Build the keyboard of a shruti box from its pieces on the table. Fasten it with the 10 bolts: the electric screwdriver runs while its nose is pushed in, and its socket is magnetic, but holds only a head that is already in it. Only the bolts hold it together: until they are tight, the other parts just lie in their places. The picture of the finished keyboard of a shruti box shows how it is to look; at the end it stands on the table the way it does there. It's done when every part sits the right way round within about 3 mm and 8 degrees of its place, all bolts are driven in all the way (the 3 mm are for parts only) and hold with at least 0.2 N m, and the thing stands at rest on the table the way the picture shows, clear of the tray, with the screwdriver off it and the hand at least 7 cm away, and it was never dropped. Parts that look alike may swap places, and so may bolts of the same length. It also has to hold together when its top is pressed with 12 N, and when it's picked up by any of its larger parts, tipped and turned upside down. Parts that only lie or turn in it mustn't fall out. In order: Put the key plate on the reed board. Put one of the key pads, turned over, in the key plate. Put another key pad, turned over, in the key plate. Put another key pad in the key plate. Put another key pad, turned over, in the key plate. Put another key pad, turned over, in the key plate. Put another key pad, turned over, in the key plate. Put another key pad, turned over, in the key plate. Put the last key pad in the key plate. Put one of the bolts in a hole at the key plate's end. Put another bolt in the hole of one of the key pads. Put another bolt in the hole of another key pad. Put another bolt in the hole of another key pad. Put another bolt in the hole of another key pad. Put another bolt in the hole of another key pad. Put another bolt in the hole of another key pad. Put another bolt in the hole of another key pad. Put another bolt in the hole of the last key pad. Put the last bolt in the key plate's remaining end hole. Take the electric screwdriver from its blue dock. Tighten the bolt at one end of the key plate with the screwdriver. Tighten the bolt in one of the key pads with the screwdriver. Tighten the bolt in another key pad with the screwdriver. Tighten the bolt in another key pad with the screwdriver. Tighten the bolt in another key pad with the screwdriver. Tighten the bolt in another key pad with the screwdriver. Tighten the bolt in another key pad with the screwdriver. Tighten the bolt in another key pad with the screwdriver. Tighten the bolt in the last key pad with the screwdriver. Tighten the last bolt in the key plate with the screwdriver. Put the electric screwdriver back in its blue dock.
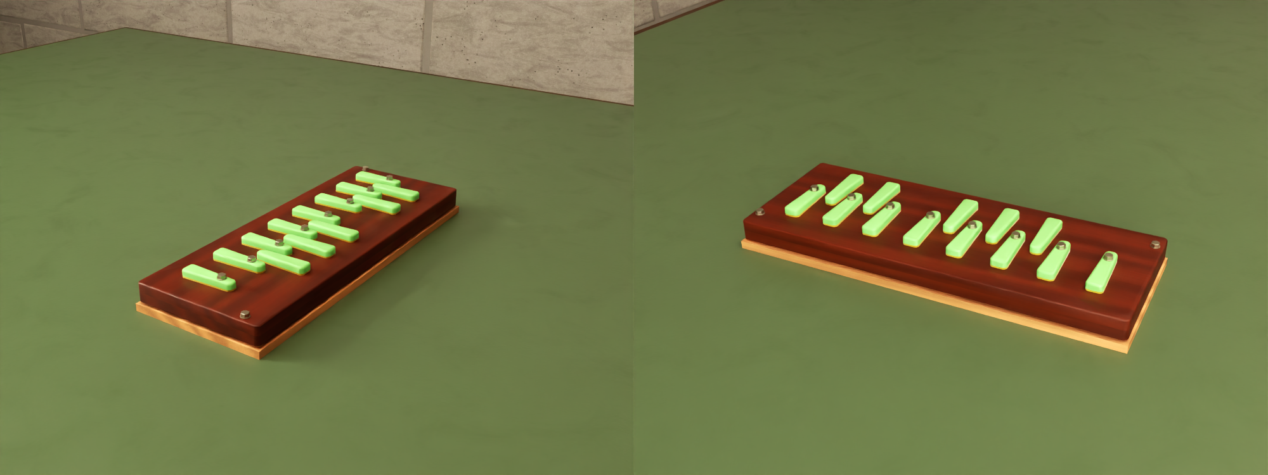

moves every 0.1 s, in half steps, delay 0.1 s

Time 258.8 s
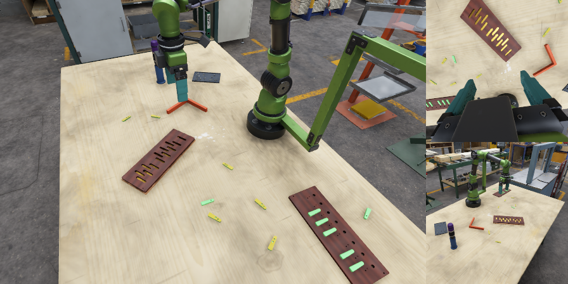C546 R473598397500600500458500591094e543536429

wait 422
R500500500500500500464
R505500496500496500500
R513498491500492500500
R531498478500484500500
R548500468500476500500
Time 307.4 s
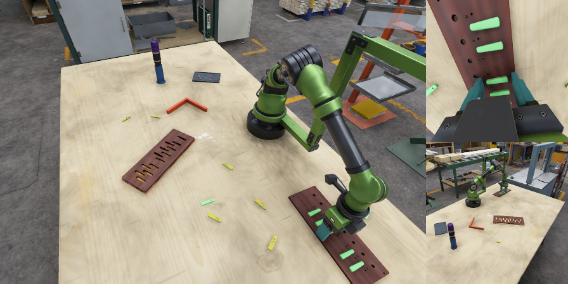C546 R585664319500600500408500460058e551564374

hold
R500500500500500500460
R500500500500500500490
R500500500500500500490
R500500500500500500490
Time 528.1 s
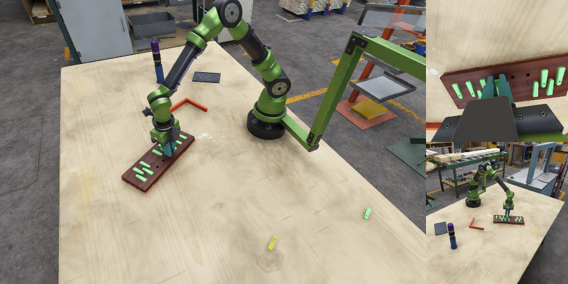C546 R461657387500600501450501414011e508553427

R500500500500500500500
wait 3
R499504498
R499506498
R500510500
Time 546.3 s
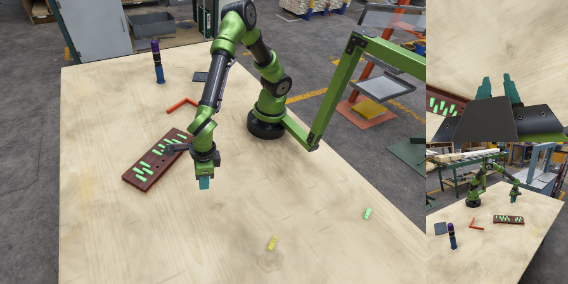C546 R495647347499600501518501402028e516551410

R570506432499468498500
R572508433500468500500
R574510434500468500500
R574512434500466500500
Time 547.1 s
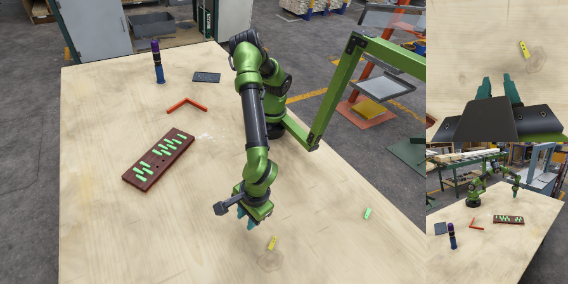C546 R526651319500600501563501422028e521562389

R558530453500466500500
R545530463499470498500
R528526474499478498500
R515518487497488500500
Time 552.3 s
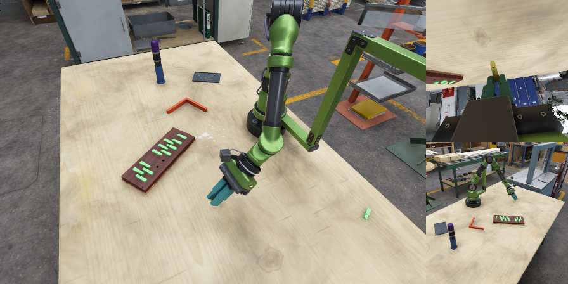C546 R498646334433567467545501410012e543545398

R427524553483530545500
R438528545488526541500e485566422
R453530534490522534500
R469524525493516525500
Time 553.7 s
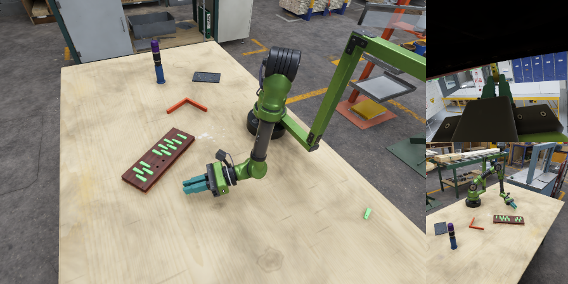C546 R478655348405526484517499401012e540565376

R501510502
R506508501500500497500
R511506502501500494500
R515506504504500482500
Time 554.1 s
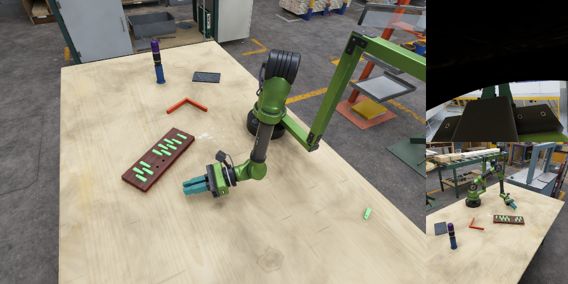C546 R478656348405526484517499401012e540565376

R515506504506500471500
R516506501507498463500
R517506503508498460500
R515506504508500457500
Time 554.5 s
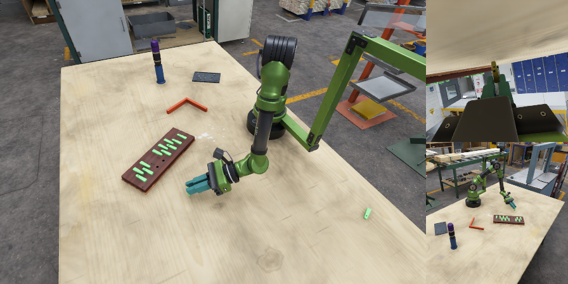C546 R481656349411542485517500401012e538559382

R515506504507500458500
R514506502507500458500
R515506504507500458500
R514508502507500458500
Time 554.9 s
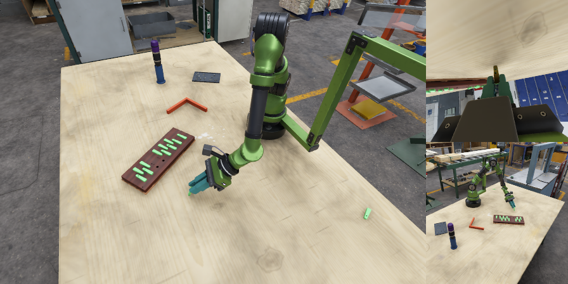C546 R484657350428568488517500401012e534551394

R514508502508500460500
R514510502508500460500
R514514502507500458500
R514516502507500458500
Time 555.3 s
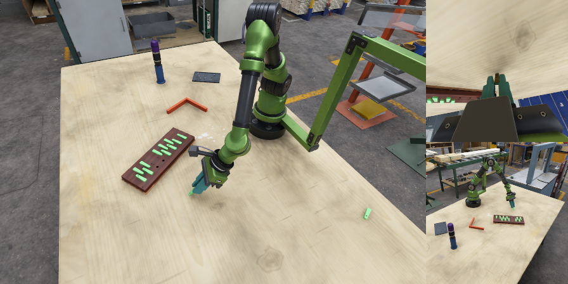C546 R487659350454589492517500401012e527548403

R511518502508500460500
R510518503508500460500
R510520503506500461500
R510518503506500464500
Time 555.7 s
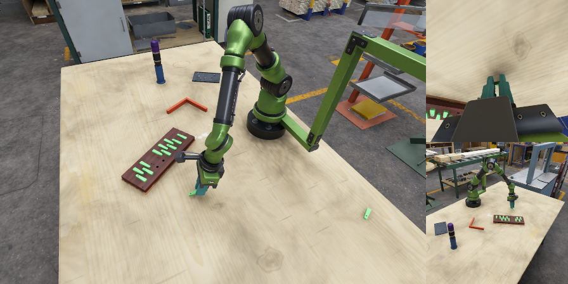C546 R490662350479598496517500401012e518552406

R507516503506500471500
R504514502503500483500
R501512502501500494509
hold
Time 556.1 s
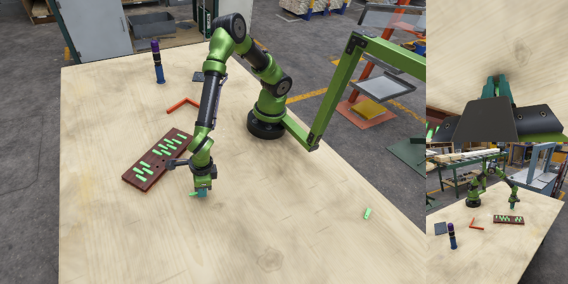C546 R491665351500600500517500401012e509558408

R500502500500500500500
hold
hold
hold
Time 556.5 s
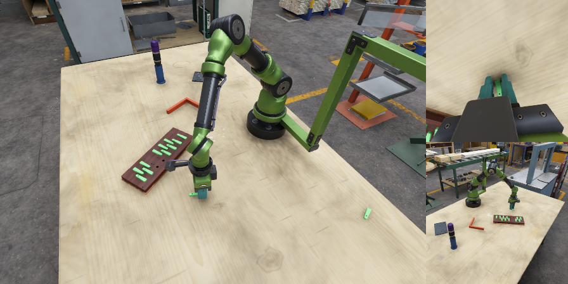C546 R491666351500600500517500401021e509558407

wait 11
R498500501500502500500
R498502501502504499500
R497502500502506499488
hold
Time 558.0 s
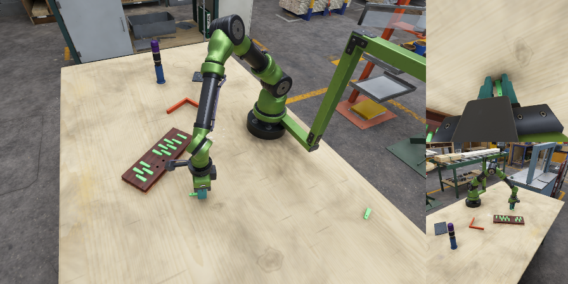C546 R491666351501600500515500401021e509558407

hold
hold
hold
hold
R500500500500500500497
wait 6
R500498500
R500496500
R495484504500504500500
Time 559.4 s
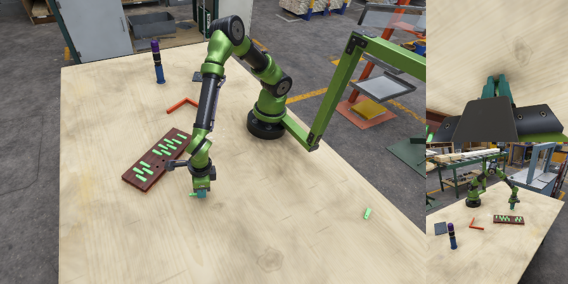C546 R491666351501600500514500401011e508559407

R487470507500508500500
R472458516500516500500
R456452524500524500500
R437454533500530500500
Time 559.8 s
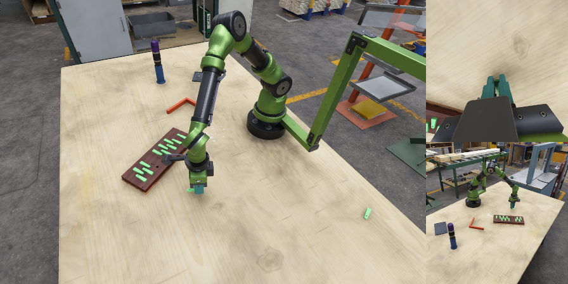C546 R488661352501600500508500400011e510556410

R426466541500534500500
R418480547500536500500
R419490549500538500500
R421500547500536500500
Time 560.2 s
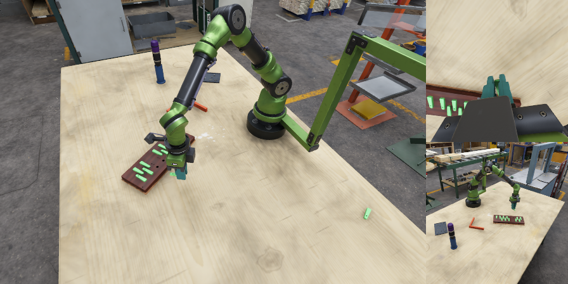C546 R473653360501600500484500401011e509554416

R424508545500536500500
R436516541502532499500
R449520532500528500500
R466520522500520500500
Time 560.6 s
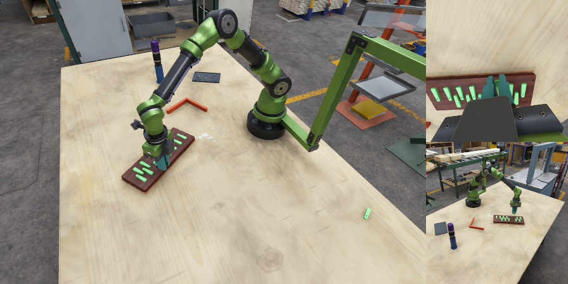C546 R456655371502600500456501410011e503559419

R481516511500512500500
R491508504
hold
R500500500501500502500
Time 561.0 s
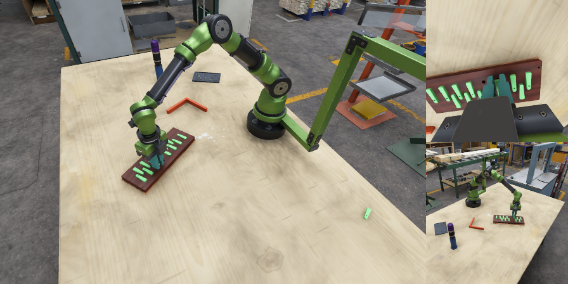C546 R453657373502600500449501414011e501561419

hold
hold
R500500500
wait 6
R500502500
R500506500500502500500
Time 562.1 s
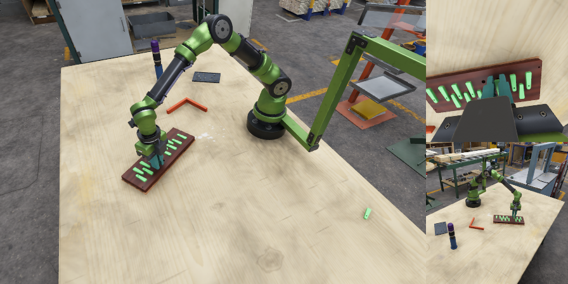C546 R453658373501600500449501414011e501561419

R500508500
R500510500500502500500
R500510500
R502508499500502500500
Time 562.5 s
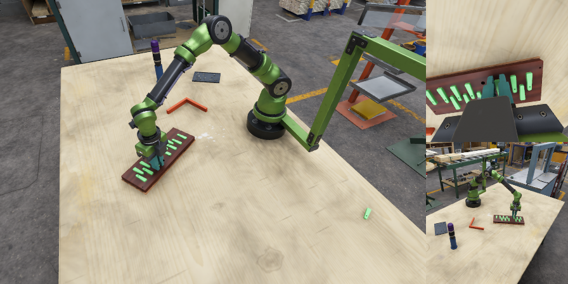C546 R452659373501600500448501414011e501562419

R500506500
R500504500
R500504500
R500502500
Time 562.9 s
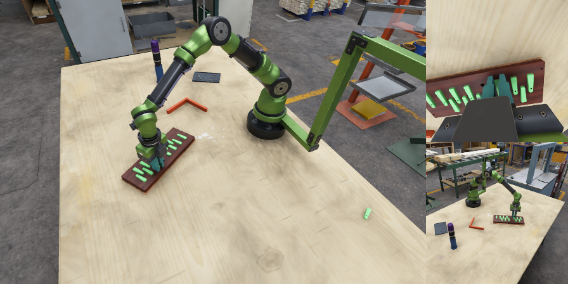C546 R453660373501600500448501415011e500562418

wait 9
R500502500500500500509
hold
hold
hold
hold
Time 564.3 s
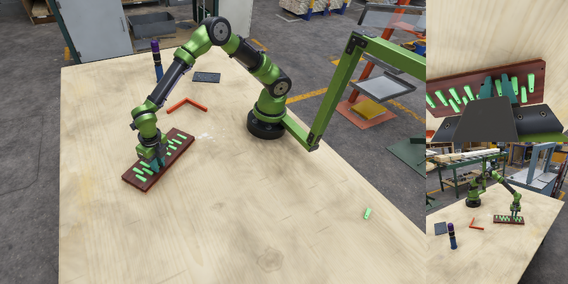C546 R453661373501600500448501415020e500562418

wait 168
R500500500
R500498500
R502494499
R503486498500498500500
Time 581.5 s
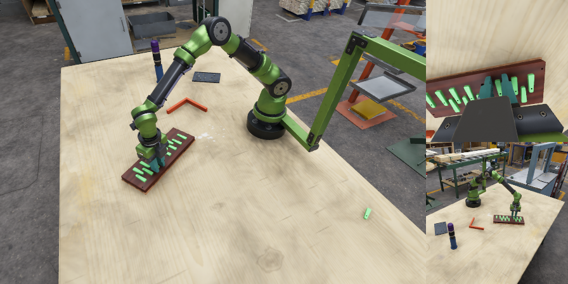C546 R453660373501600500448501415020e500562418

R511478495500494500507
R525470490500490500500
R543466484500484500500
R563464474500476500500
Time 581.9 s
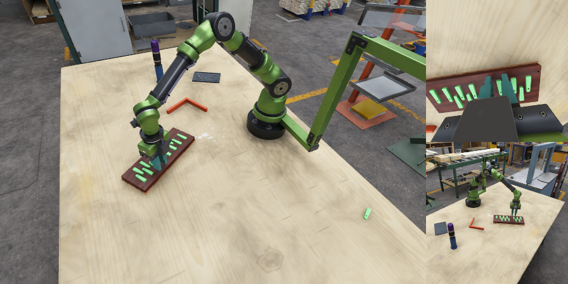C546 R456655371501600500452500412020e503559419

R577470469500472500500
R586478465500472500500
R589484465500474500500
R590488464499476498500
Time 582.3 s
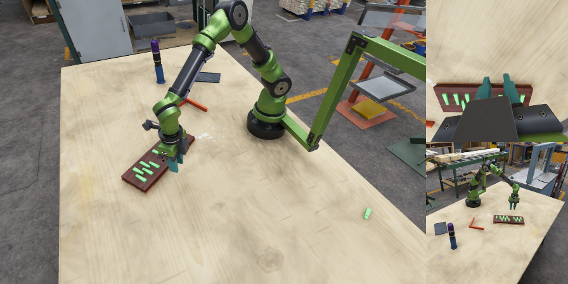C546 R475649364500600500473500404027e513551418

R590490464499478498500
R592494463500480500500
R590496464500480500500
R593496465502480499500
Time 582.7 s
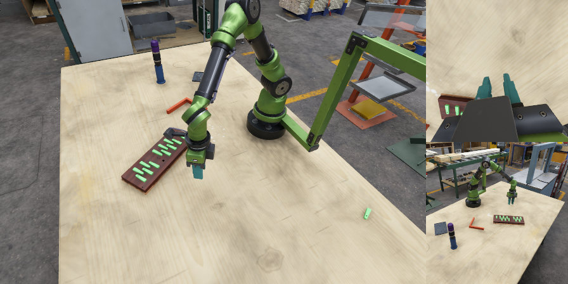C546 R492648357500600500486500401027e519547416

R594496466502480499500
R595500468500480500500
R597500470499480498500
R598500471499482498500
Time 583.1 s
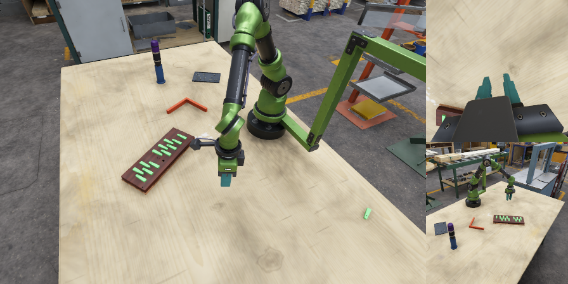C546 R515647350500600500503500400027e526545412

R596502472500482500500
R594504474500482500500
R596502475499482498500
R596502480499482498500
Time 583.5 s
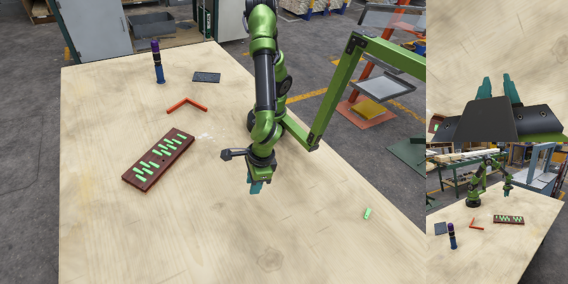C546 R535648344500600500516500401027e531545407

R598502481500482500500
R597504484500482500500
R597502484500482500500
R597502487500482500500
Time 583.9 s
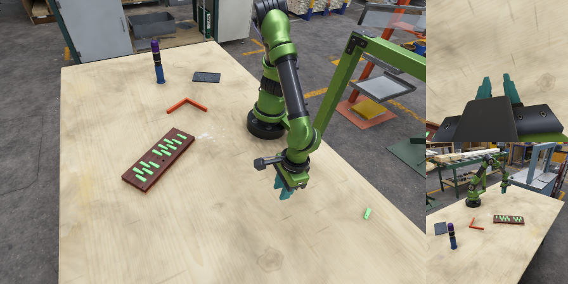C546 R556648341500600500530500404027e536546400

R598504488499482498500
R597506491499482498500
R597508491500480500500
R599508493500480500500
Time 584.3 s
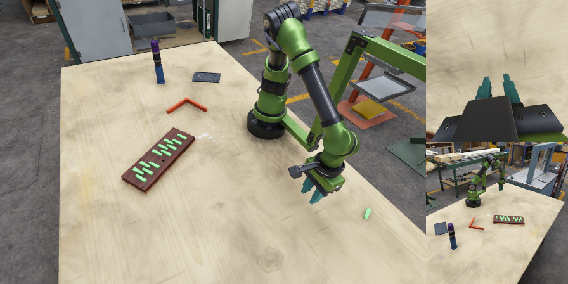C546 R574649339500600500541500409027e540548395

R600510494499480498500
R598512496499478498500
R596514497500476500500
R595516498500476500500e533538454
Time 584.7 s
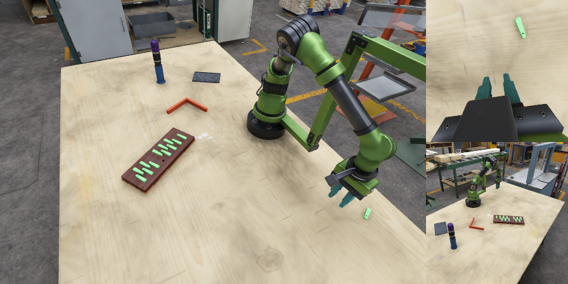C546 R598652338500600500557500418027e551554384

R592520498499474498500e524550448
R588524498499474498500e521556448
R579526500500476500500e525556452
R560526498500480500500e522550462
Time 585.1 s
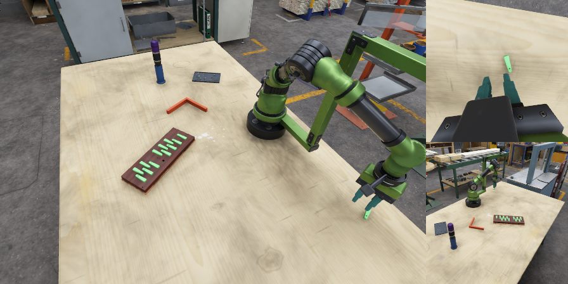C546 R615656337500600500569500428027e555562376

R542524500499484498500e514540472
R524518500499490498500
R512510499500494500500e501520487
R503504498
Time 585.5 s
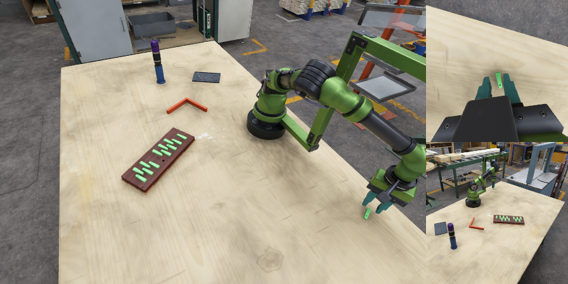C546 R623660337500600500576500435027e559571369

hold
hold
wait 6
R500504500
R500508500
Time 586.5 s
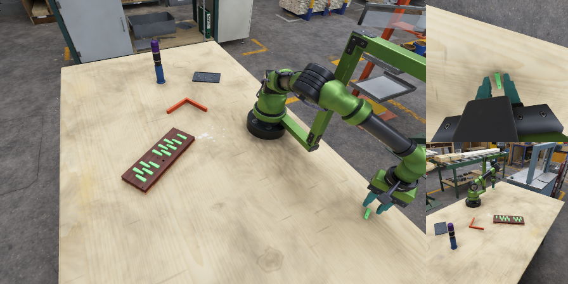C546 R623661337500600500577500436027e559572368

R500514500
R500520500
R501520502
R500516500
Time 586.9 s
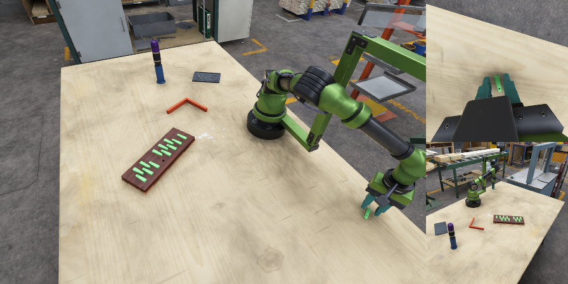C546 R623664337500600500577500436027e559574367

R500512500
R500508500499500498481
hold
R500500500500500500500
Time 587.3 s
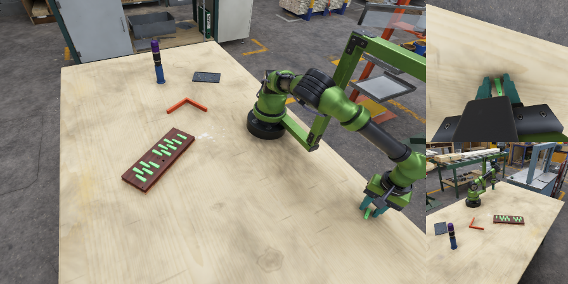C546 R623666337501600500577499436025e559575367

hold
hold
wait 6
Re511486509
hold
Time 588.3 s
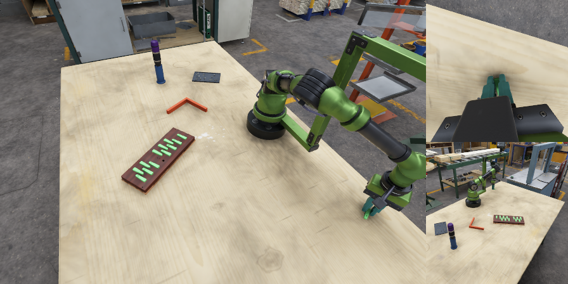C546 R623666337500600500577500436011e559575367

hold
hold
R499498498
R499496498
R493486500500502500500e487496502
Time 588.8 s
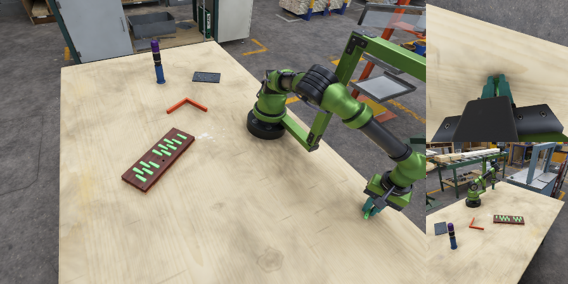C546 R623666337500600500577500436011e561573368

R484472502500506500500
R468460503500514500500
R447454506500520500500
R430456506500524500500
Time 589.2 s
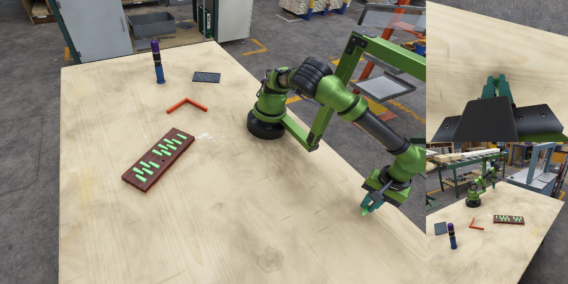C546 R618659338501600500572499431011e557570370

R417464505501526502500
R411472507501526502500
R406476506500524500500e437470543
R403482509500522500500
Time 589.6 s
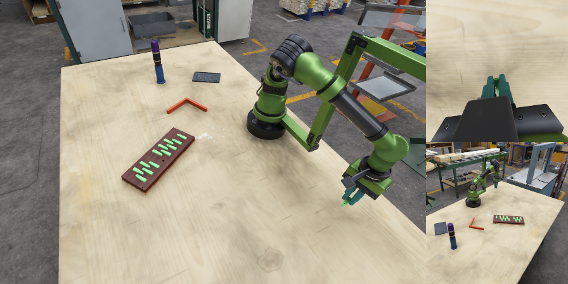C546 R598651339501600499556499417011e541559381

R403488509503522500500
R401490510501522502500
R399490511500522500500
R399492511500520500500
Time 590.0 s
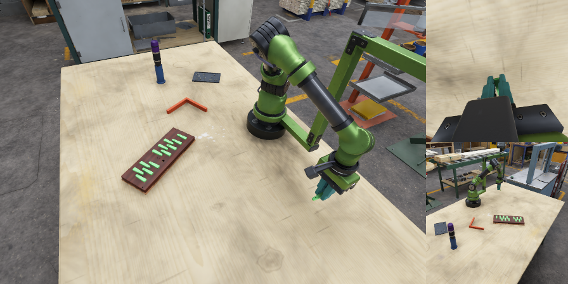C546 R579649341500600499544499410011e533555389

R398494512501520502500
R397496515501520502500
R397496518500520500500e463490551
R400496518500518500500
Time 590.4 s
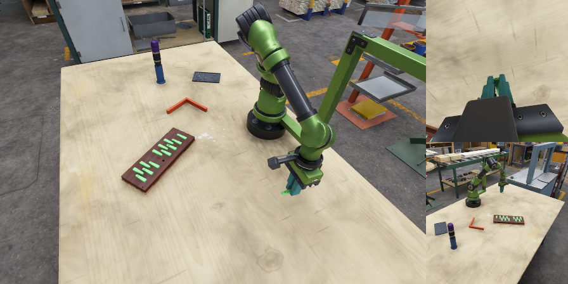C546 R557648344500600500530499405011e525551400

R402498519501518502500
R402500522501518502500
R402500524500518500500
R403500526500518500500
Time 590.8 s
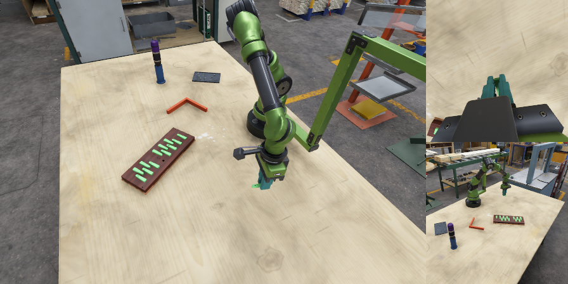C546 R534648349501600499515499401011e517549413

R405500529501518502500
R405500532501518502500
R406502534500518500500
R407502535500518500500
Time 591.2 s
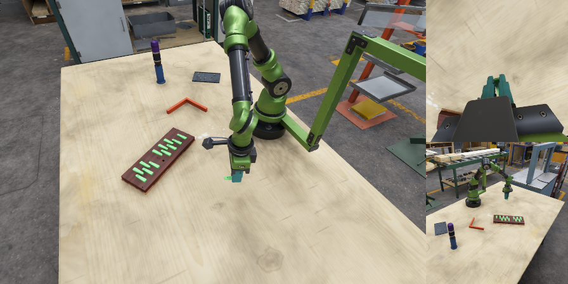C546 R513648355501600499502499400011e514549421

R408502537500520500500
R408504540501520502500
R408506540501520502500e477514529
R408508540500522500500
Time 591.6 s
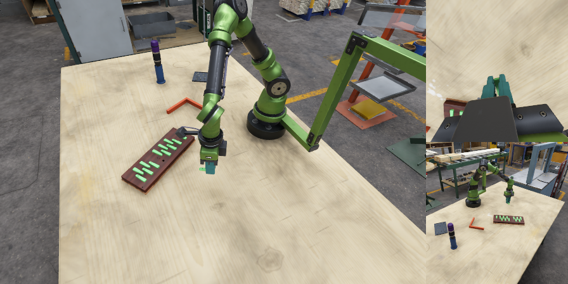C546 R496648362500600500489500401011e511550426

R409510541500522500500
R409512541501524502500
R407514542501526502500
R411516540498526501500
